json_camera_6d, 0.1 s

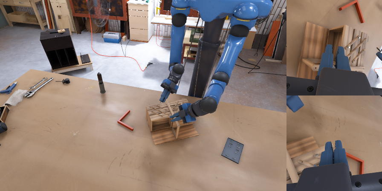R 117 26 1035, -47 85 -24, -82 -52 -24, 6. L 168 128 952, -61 38 70, -22 -93 31, 10. Base. Camera 948, -1 -75 -67
{"right": {"position": [0.117, 0.026, 1.035], "rotation": [0.330, -0.077, -0.941, -0.817, -0.522, -0.244], "gripper": 0.006}, "left": {"position": [0.168, 0.128, 0.952], "rotation": [-0.766, -0.036, -0.642, -0.216, -0.926, 0.310], "gripper": 0.010}, "base": [0.000, 0.000, 0.000]}

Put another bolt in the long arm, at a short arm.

{"right": {"position": [0.125, 0.038, 1.039], "rotation": [0.245, -0.041, -0.969, -0.891, -0.403, -0.209], "gripper": 0.000}, "left": {"position": [0.199, 0.160, 0.950], "rotation": [-0.800, -0.150, -0.581, -0.157, -0.882, 0.444], "gripper": 0.010}, "base": [0.000, 0.000, 0.000]}
